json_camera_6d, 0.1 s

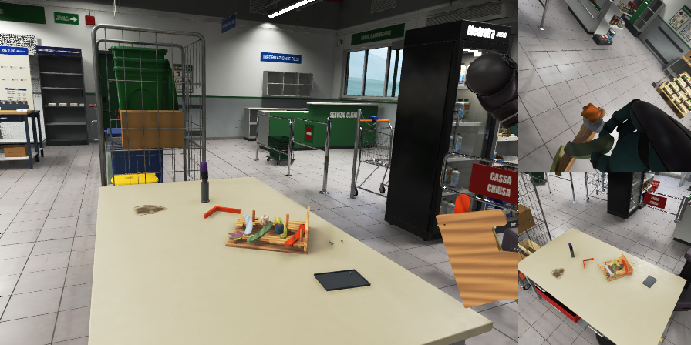R 517 36 649, -2 97 22, 74 16 -65, 10, tips 17 30 124, 18 65 125, 7 45 63, -10 43 56, -22 42 51. Base. Camera 573, 3 -98 -22
{"arm": {"position": [0.517, 0.036, 0.649], "rotation": [0.667, -0.151, 0.730, 0.745, 0.164, -0.647], "gripper": 0.010, "thumb": [0.017, 0.030, 0.124], "index": [0.018, 0.065, 0.125], "middle": [0.007, 0.045, 0.063], "ring": [-0.010, 0.043, 0.056], "little": [-0.022, 0.042, 0.051]}, "base": [0.000, 0.000, 0.000]}

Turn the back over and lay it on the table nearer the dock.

{"arm": {"position": [0.517, 0.034, 0.649], "rotation": [0.667, -0.151, 0.729, 0.744, 0.165, -0.647], "gripper": 0.000, "thumb": [0.021, 0.060, 0.112], "index": [0.021, 0.035, 0.112], "middle": [0.007, 0.045, 0.063], "ring": [-0.010, 0.043, 0.056], "little": [-0.021, 0.041, 0.052]}, "base": [0.001, -0.025, 0.071]}
